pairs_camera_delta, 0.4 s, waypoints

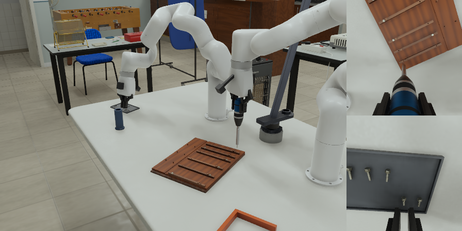R -270 -67 1844, -13 97 20, 79 22 -58, 10. L 253 -40 1280, 3 92 39, -48 -33 81, 37. Camera 688, -3 -92 -39

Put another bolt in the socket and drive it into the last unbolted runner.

R: position x=+0 y=+0 z=+0 | L: position x=-3 y=+6 z=-2 rotation rx=+0.0 ry=-0.3 rz=+0.7 grip=-10
